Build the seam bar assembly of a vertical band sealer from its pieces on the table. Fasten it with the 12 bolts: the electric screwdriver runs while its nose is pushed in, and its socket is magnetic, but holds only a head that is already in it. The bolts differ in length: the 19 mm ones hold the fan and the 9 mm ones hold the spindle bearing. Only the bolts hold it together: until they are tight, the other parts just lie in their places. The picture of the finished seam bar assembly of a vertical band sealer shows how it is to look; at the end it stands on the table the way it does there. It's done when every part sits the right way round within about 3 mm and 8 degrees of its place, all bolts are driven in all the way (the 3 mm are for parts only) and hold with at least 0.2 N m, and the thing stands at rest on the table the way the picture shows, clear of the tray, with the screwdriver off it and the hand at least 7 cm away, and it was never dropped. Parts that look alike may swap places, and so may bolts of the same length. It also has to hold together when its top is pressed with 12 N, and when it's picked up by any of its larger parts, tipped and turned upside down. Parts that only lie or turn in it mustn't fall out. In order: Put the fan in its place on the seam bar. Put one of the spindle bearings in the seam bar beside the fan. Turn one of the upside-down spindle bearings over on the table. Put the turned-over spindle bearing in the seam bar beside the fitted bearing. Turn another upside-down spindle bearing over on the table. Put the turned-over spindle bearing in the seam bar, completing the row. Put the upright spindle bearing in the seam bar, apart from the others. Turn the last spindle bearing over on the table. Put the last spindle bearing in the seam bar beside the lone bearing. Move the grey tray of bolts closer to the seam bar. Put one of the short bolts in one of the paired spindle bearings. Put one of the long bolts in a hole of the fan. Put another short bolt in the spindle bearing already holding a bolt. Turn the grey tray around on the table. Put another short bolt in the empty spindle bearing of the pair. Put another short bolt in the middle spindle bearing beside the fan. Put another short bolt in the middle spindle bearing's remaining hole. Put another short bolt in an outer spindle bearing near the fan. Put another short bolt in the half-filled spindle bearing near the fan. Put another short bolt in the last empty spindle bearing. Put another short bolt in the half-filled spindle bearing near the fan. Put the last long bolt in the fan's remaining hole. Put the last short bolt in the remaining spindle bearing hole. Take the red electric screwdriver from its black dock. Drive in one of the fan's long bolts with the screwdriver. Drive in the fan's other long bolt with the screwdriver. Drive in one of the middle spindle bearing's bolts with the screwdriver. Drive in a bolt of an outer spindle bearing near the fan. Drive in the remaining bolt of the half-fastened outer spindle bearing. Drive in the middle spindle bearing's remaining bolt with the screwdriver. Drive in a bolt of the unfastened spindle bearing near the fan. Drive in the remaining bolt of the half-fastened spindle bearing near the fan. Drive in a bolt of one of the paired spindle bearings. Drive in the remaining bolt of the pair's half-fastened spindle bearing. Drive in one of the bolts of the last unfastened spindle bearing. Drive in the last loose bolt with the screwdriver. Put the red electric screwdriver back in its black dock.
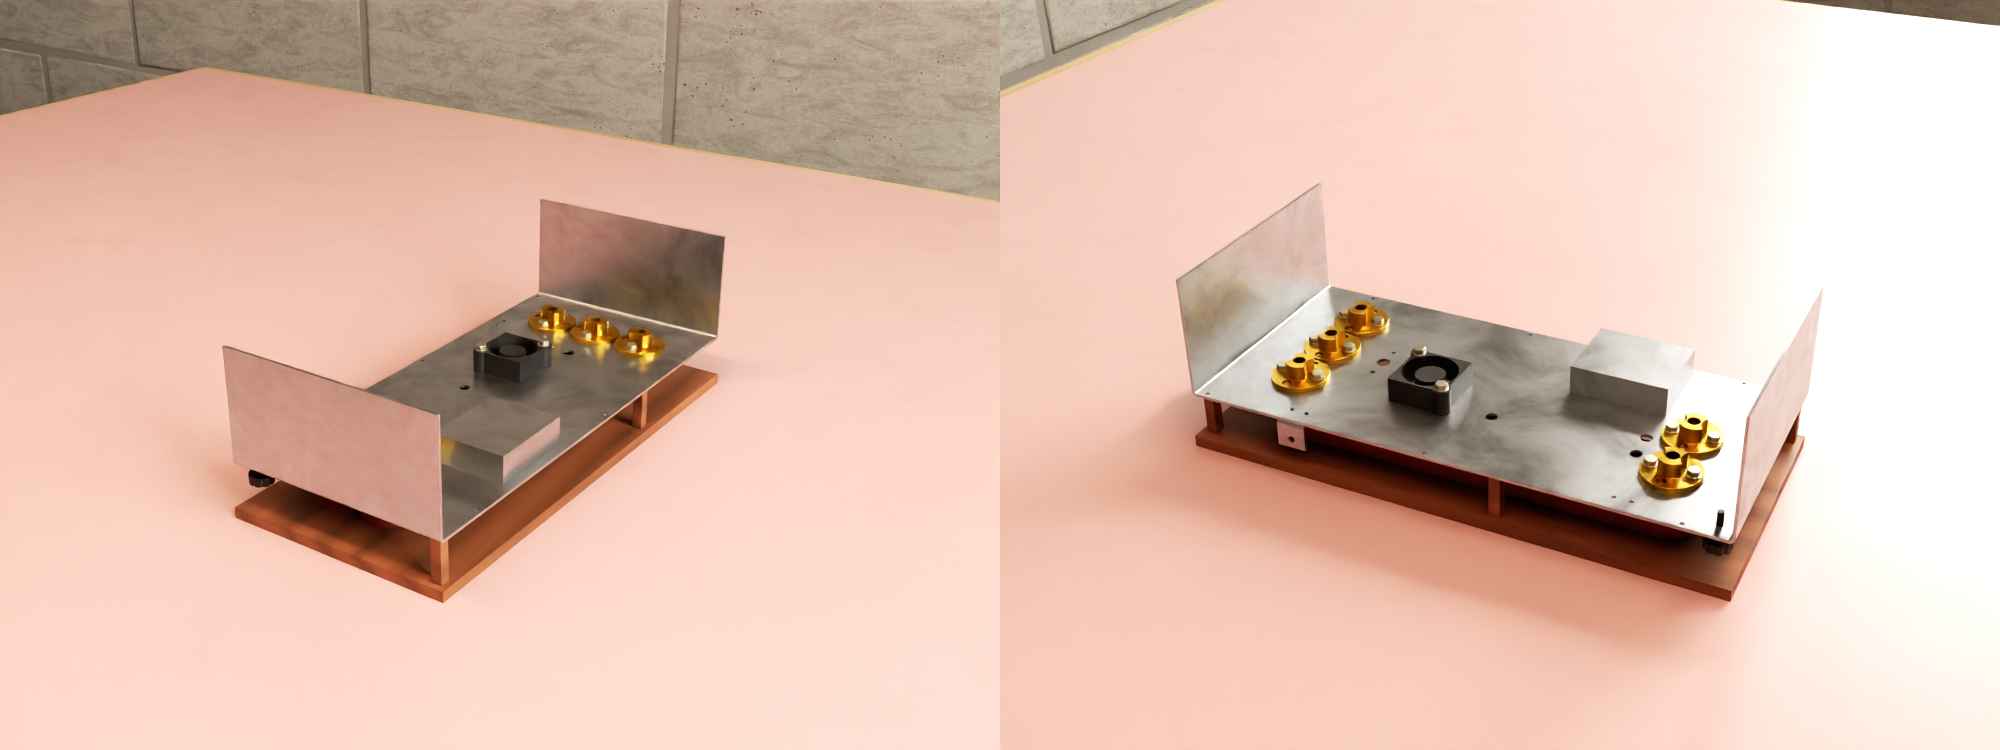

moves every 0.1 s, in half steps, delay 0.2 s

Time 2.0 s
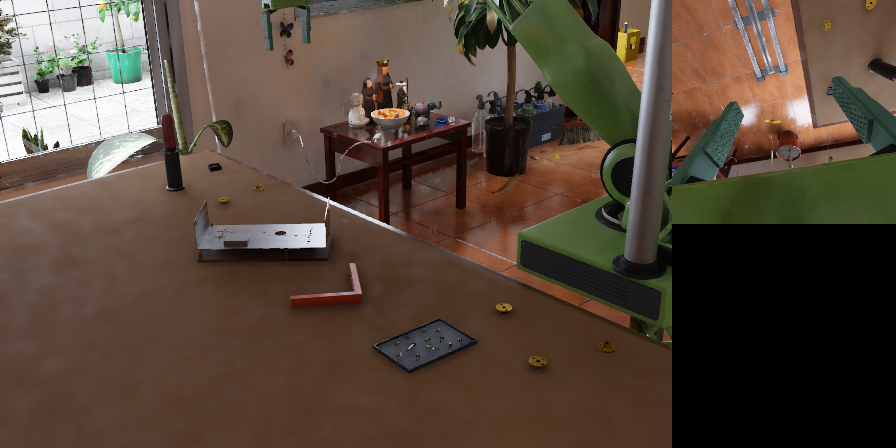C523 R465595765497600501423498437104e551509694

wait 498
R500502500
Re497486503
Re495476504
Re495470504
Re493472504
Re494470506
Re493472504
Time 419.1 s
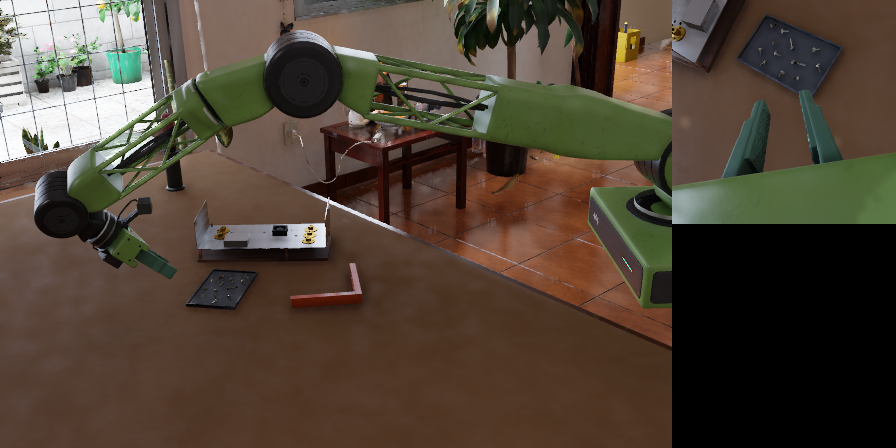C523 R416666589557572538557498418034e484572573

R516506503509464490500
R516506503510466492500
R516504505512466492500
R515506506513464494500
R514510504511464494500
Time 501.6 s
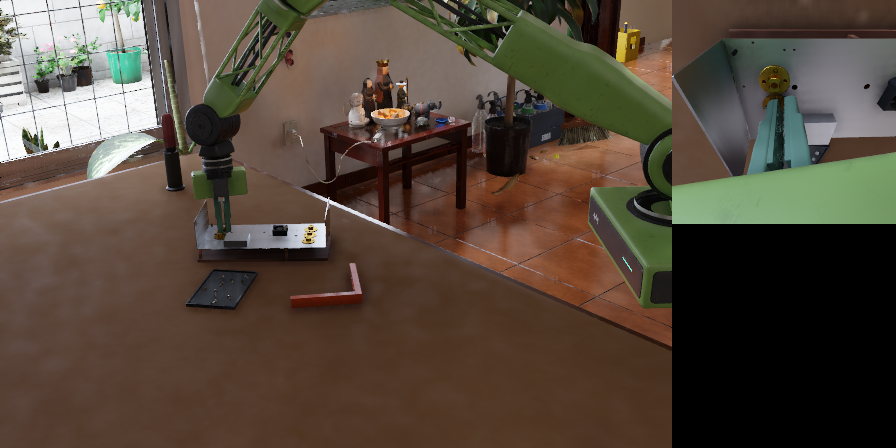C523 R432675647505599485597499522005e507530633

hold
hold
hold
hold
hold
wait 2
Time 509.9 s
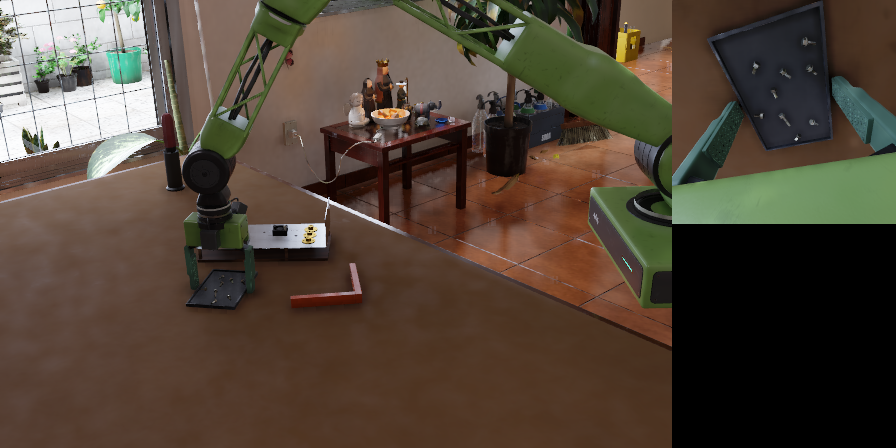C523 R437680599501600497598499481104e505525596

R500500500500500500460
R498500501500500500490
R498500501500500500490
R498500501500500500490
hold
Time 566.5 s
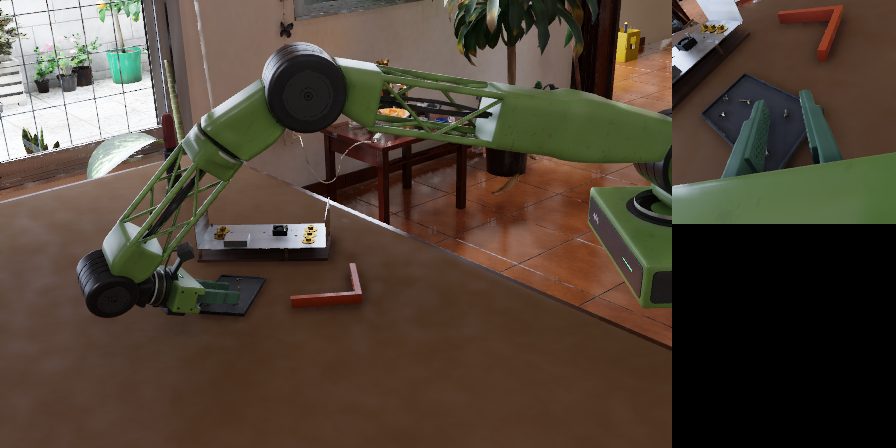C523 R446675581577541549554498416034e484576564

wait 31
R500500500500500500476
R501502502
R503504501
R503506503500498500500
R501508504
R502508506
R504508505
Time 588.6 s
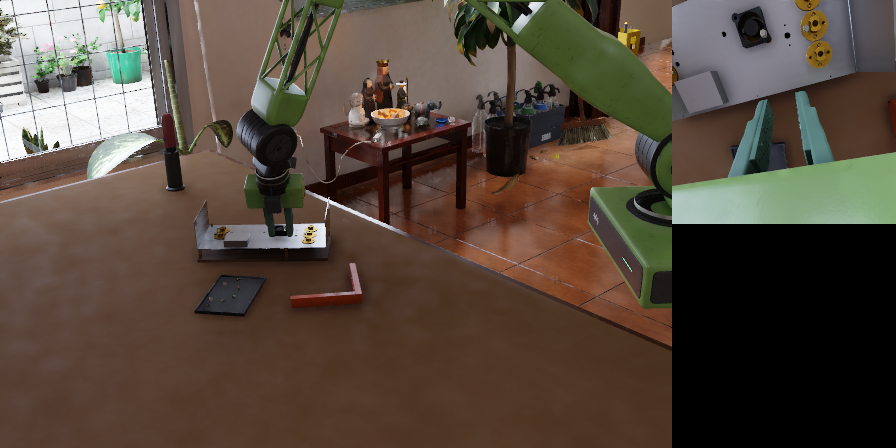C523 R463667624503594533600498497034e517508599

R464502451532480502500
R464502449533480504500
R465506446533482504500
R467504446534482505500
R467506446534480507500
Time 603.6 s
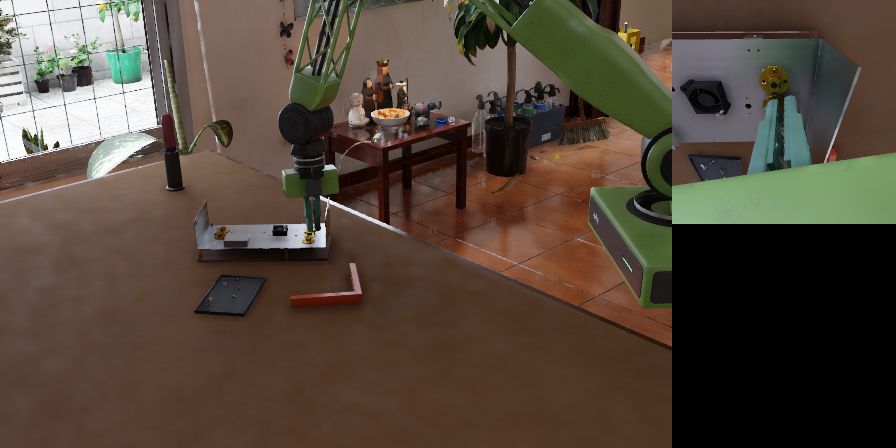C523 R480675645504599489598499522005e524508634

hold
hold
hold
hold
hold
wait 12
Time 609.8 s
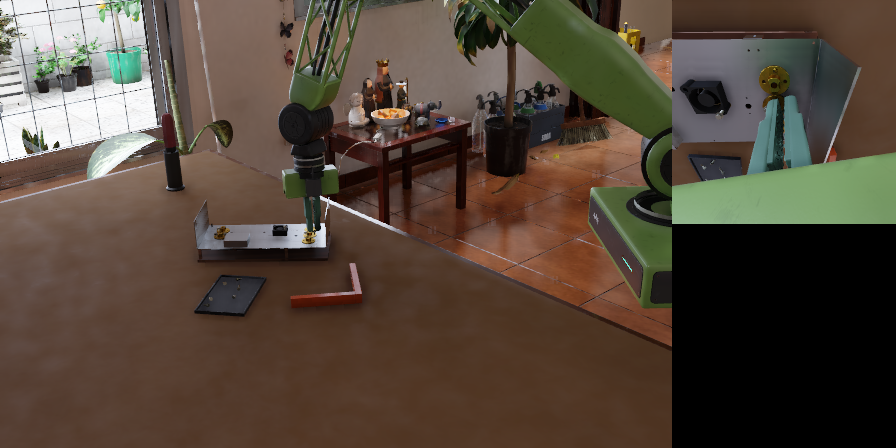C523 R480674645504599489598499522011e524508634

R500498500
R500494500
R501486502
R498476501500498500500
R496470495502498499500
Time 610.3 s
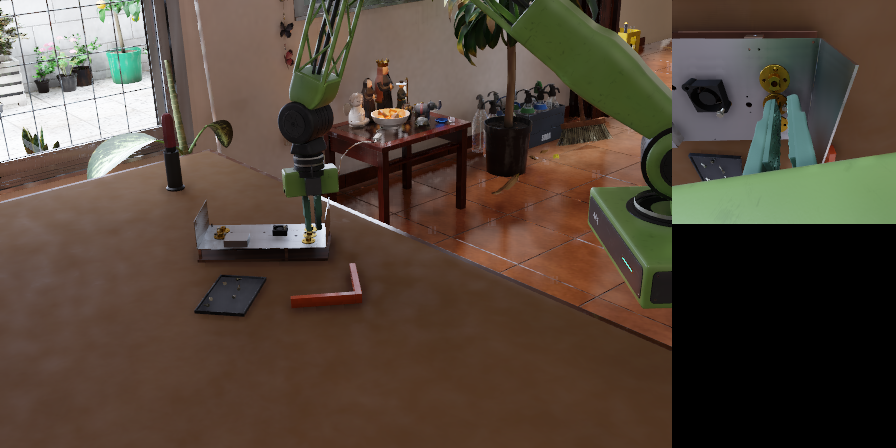C523 R480673645504599489598499522010e525507634

R489468487507496502500
R484470478512492504500
R474480469518488504500
R469488464523486505500
R468496462523486507500
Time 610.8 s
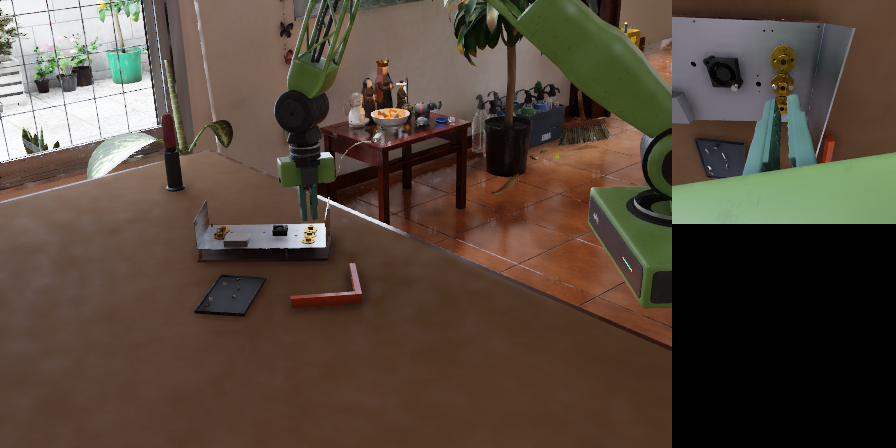C523 R477666640502600497596499527010e528502626

R471502465520488508500
R472506467520488508524
R473506469520488508500
R472504467518488509500
R472504467518488509500
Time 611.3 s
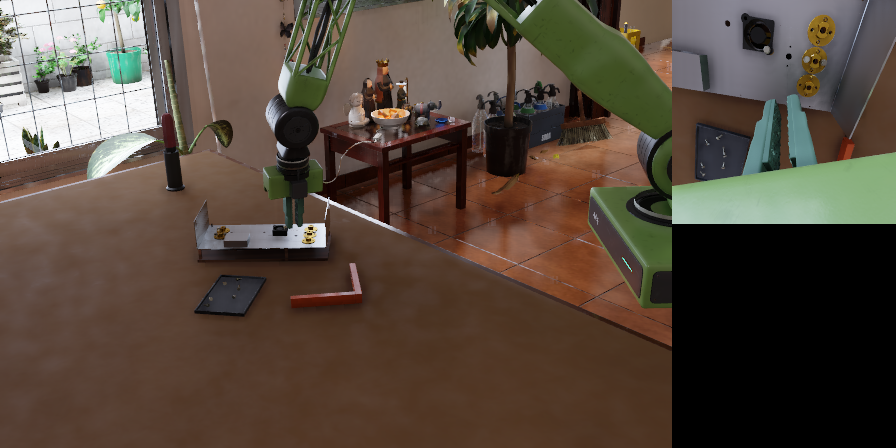C523 R469666631495598517592498538024e524502611

R472504467518488509500
R471506465520488508500
R469506466520488510500
R467508460521486512500
R466506457522486514500
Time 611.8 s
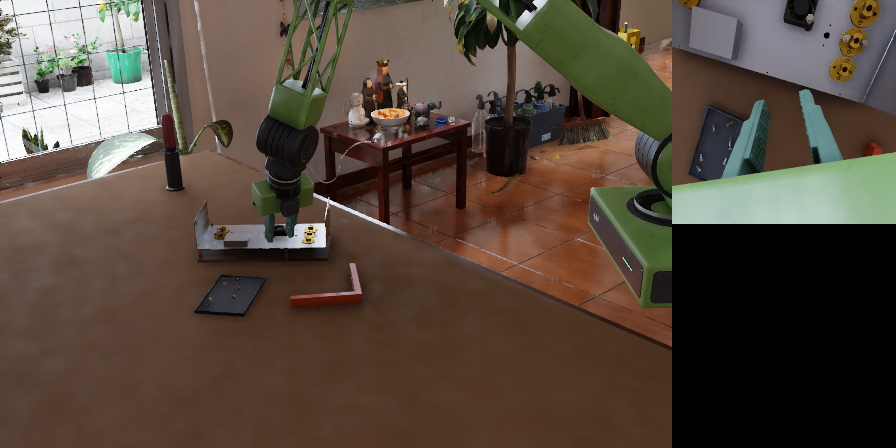C523 R461668622485594532588498548034e520505599

R460508452522484516500
R458508451525482517500
R457508449525480519500
R456506445526480521500
R456504445525482523500
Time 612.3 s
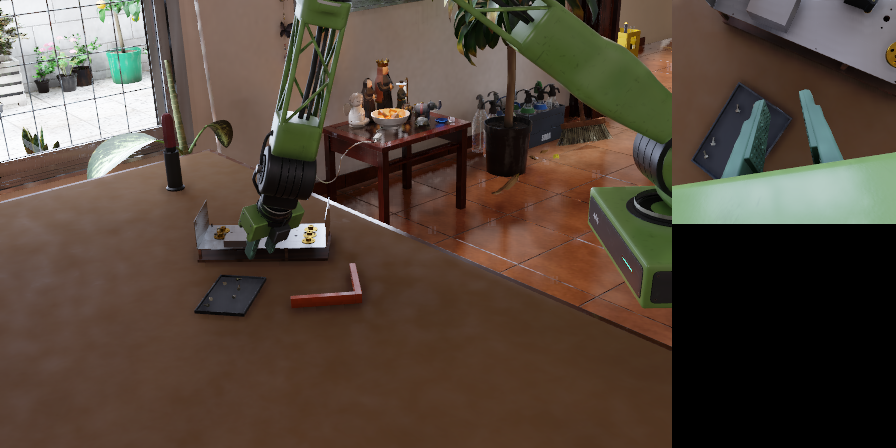C523 R452670609467582547580498561034e514512582

R455504443525482523500
R456506445523480524500
R456508445523480524500
R459508447521482525500
R462508450520482523500
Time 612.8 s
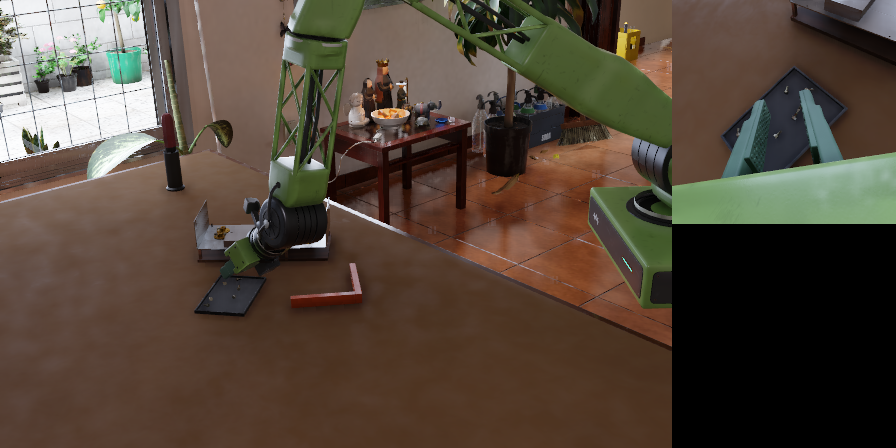C523 R440672594443561554568498573034e507524566

R470508455518484521500
R475506464512488517500
R480506473508490512500
R489506487505494509500
R494506494
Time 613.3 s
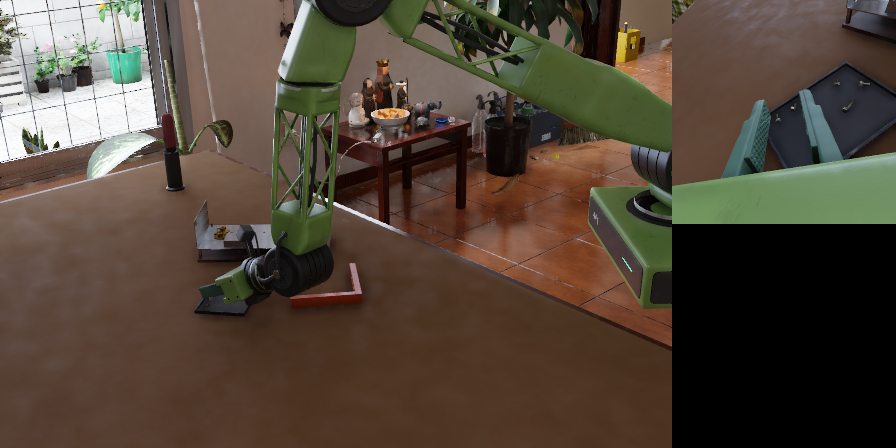C523 R433674583428544554559498581034e503535557

R497502499
hold
hold
hold
hold
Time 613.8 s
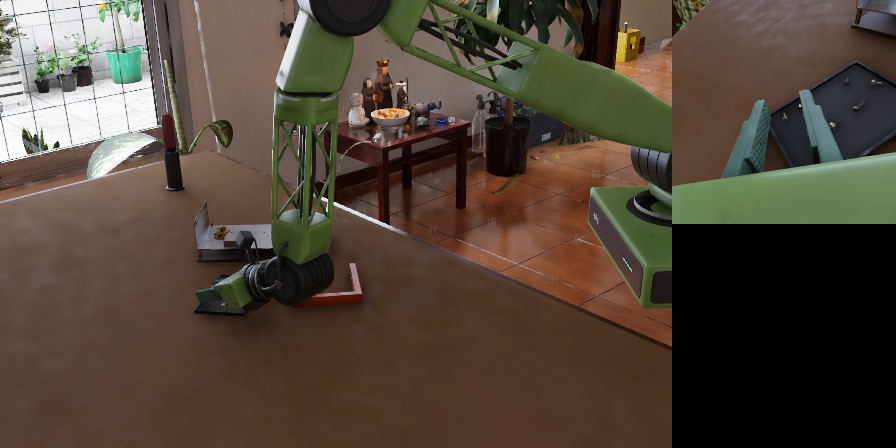C523 R432675582426541553558499582034e501538556

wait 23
R500500500502500499476
R499502498
R497504499
R496506499
R496508499
R497510497
R497510497
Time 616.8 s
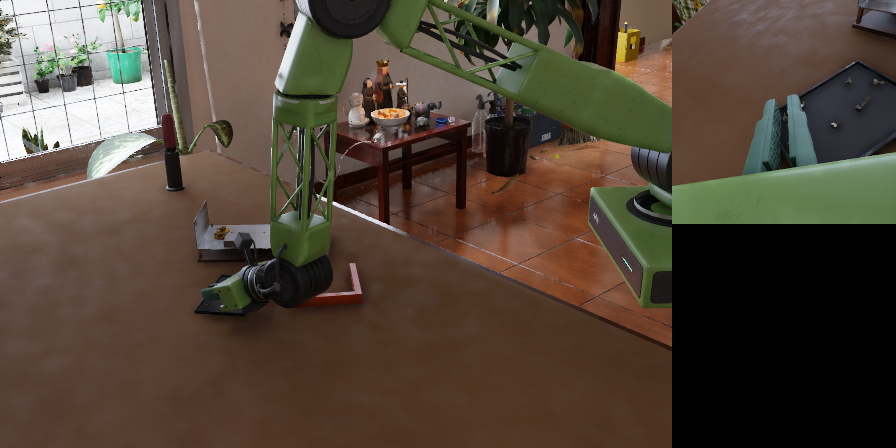C523 R431676582426541553558498582010e500539555

R497510499
R498510501
R498510501
R497510499
R497508499
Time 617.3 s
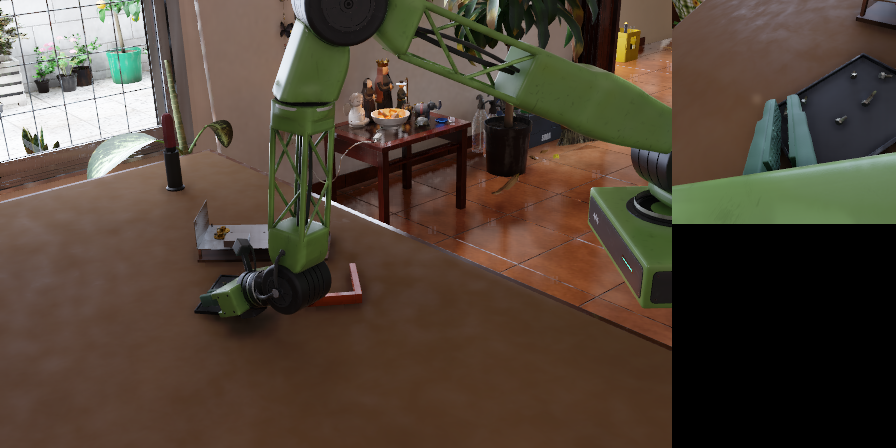C523 R430678582426541553558498582010e499542555

R498506501
R498504501
hold
R500502500500500500490
hold
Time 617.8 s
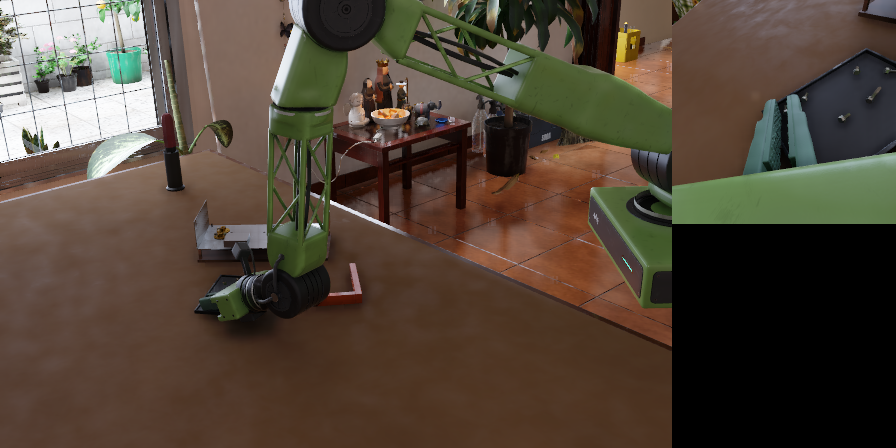C523 R430680582426541553558498582010e499543555

hold
hold
R500502500
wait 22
R500500500
R500496500
R501490502
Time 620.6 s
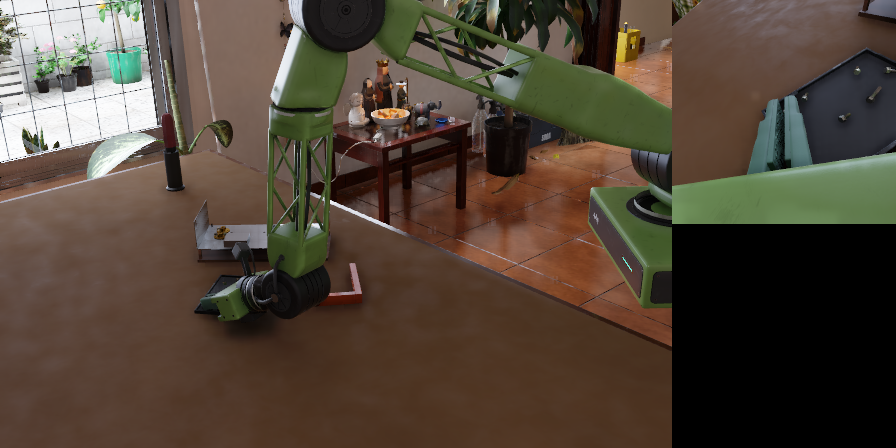C523 R430680582426541553558498582005e498543555

R502480506497500499500
R506470513496502495500
R514456523492506490500
R524446534488508483500
R533438546485510480500
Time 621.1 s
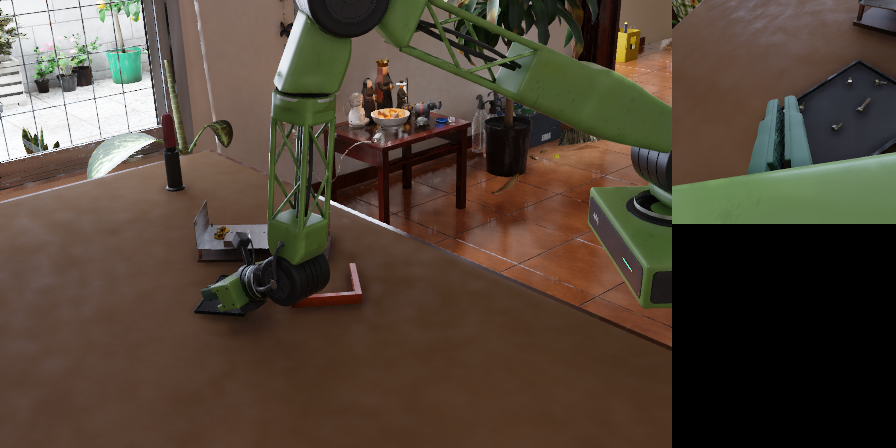C523 R432674584428545553559498581005e502535558

R538436555481512477500
R542438560478512474500
R545442563478514472500
R545452565476514472500
R548462566476514474500
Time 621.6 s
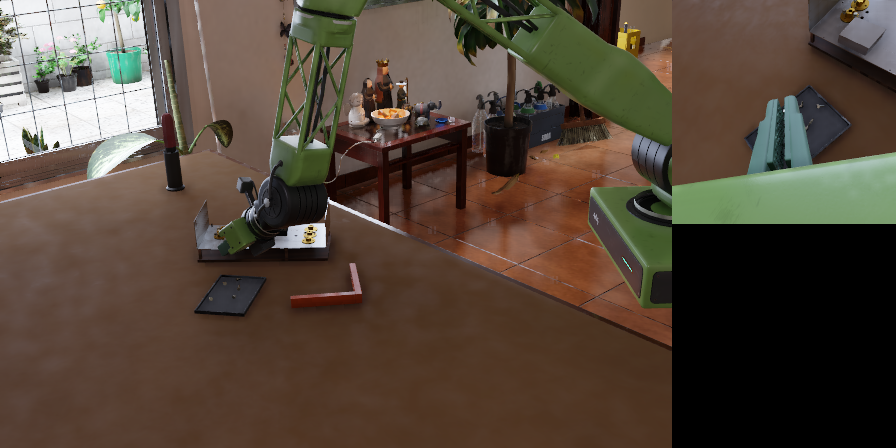C523 R441657599446567550567498574005e517509573

R550468565476514474500
R547478562477512476500
R543486559478512478500
R540492554481510481500
R534498545482508485500
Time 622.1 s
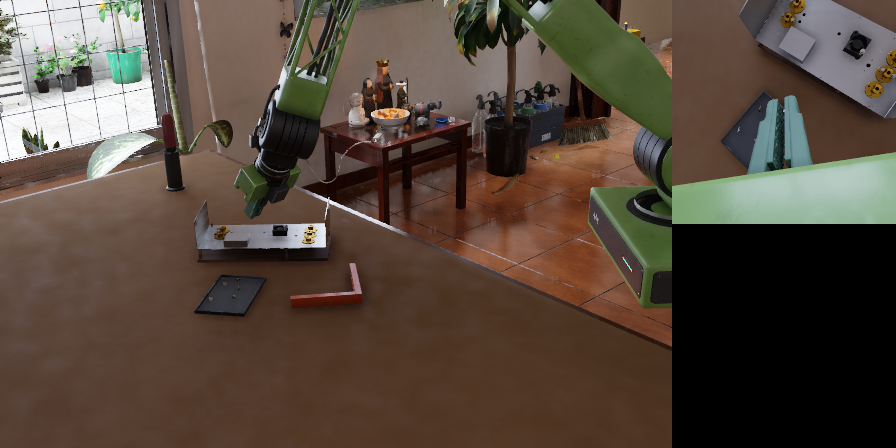C523 R454649616468586539575498566005e529495591

R532502544483508487500
R531506542483508487500
R531512542485508486500
R531514540485508486500
R531516542483508487500
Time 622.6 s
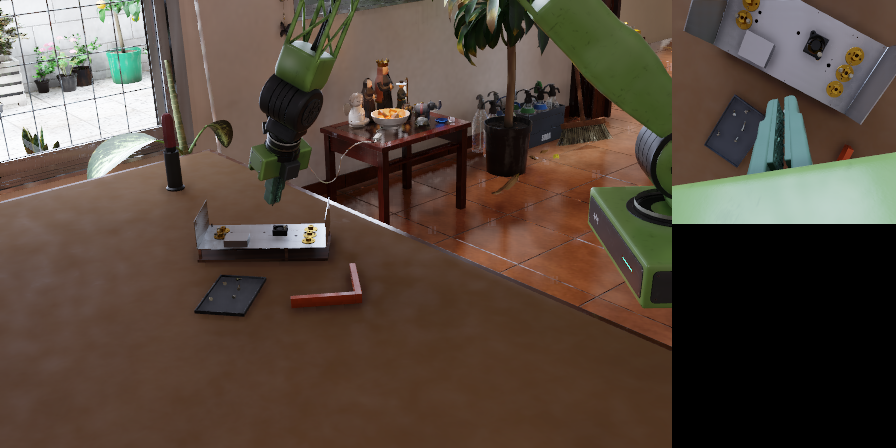C523 R462650628481595527579498561005e533492604

R532520544481508487500
R534524543481508487500
R534528543480510486500
R537540547478510486500
R538552548476510485500
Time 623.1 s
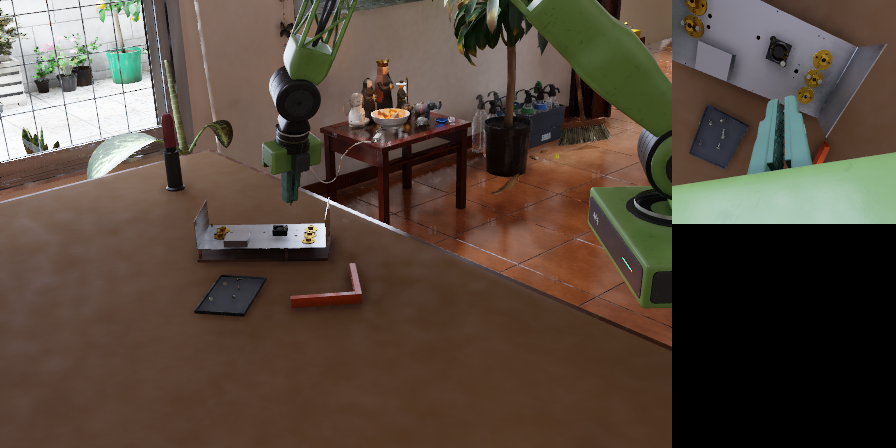C523 R471655639494599511584499555005e533495618

R537556547478510486500
R531552540481510487500
R523544530484506491500
R515534520490504495500
R509522508495502498500
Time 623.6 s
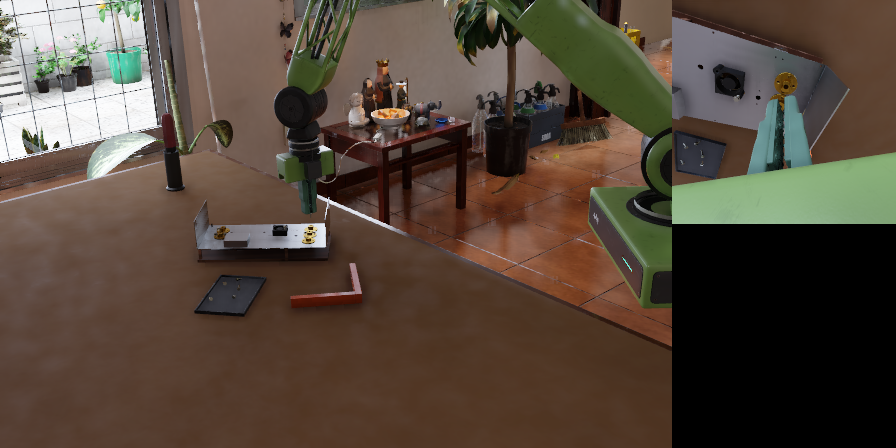C523 R479668651506600492588499548005e528505636

R503512501
hold
hold
hold
hold
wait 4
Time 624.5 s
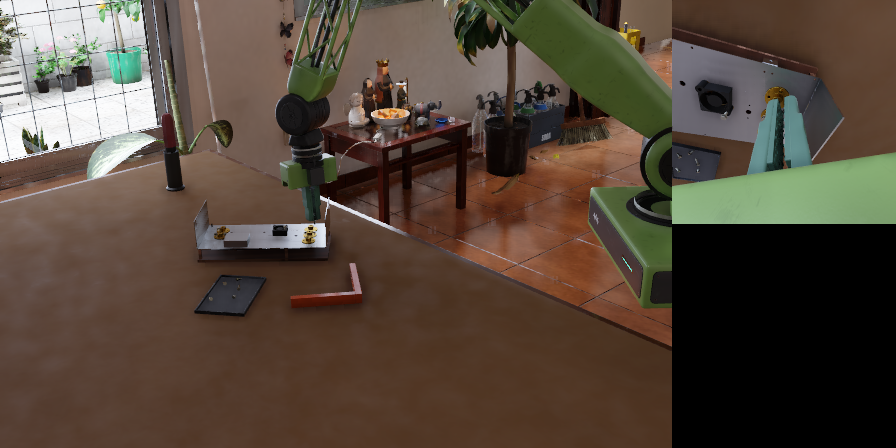C523 R480672652507599490588499547005e526507638

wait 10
R500502500
R500504500
R500508500
R502508499
R502508499
R500506500
R500506500
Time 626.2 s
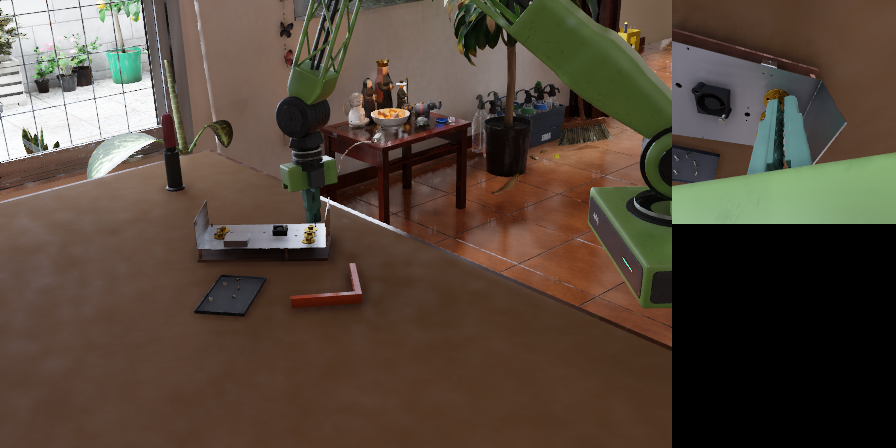C523 R480673652507599490588499547005e525508638

R501504502
R501504502
R498504501
R498504501
R500502500
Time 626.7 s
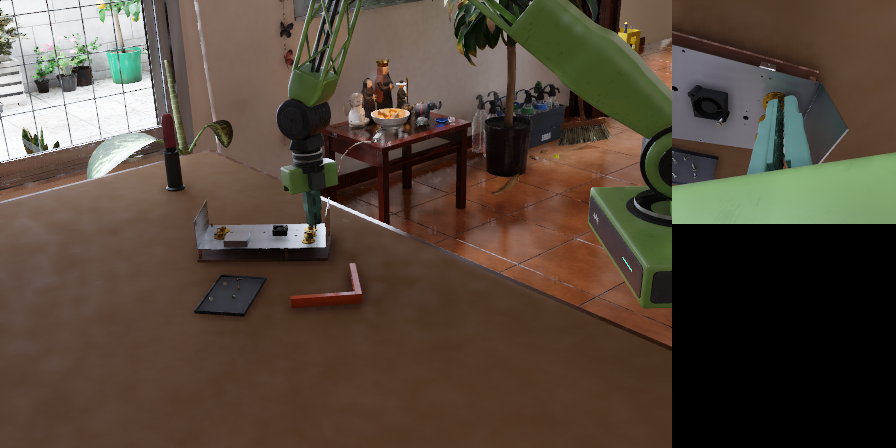C523 R480675652507599490588499547005e525509639

R500502500
hold
hold
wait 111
R500502500500500500514
R500502500500500500504
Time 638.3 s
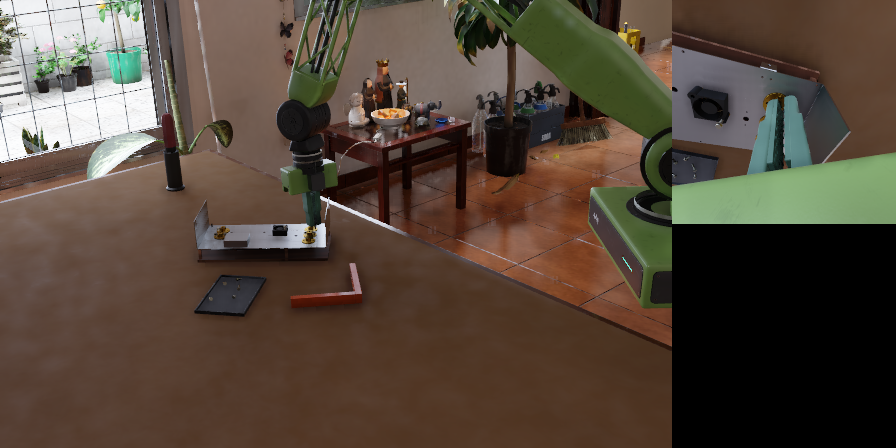C523 R480675652507599490588499547005e525509639

hold
R497506499
R499500498
R499498498
R499492498
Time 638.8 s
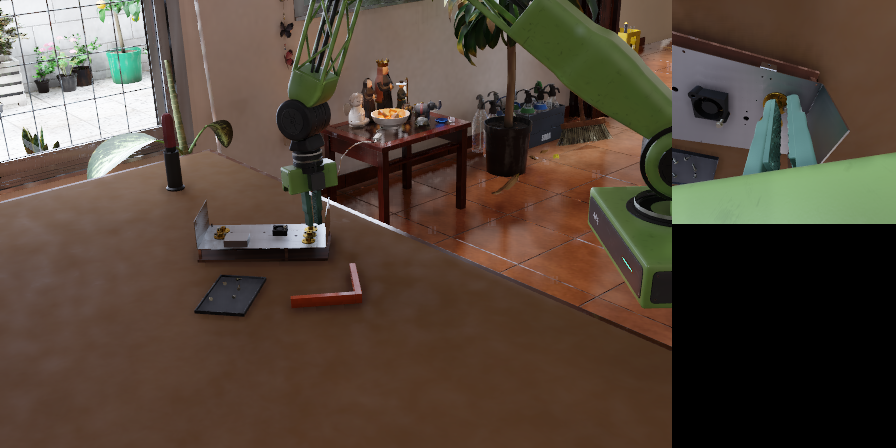C523 R480675652507599490588499547010e525509639

R496486493503500501500
R489484487508500504500
R484484478513502506500
R477482470518502509500
R473484463518500511500
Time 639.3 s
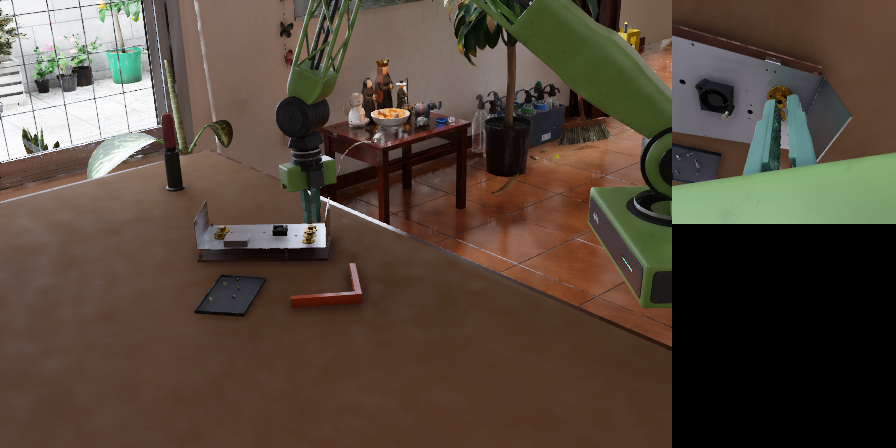C523 R478672650505600494588498547010e526506634

R472488461518500511500
R473494465520502508500
R474494467518502509500
R474494469516500509500
R475492470518500509500
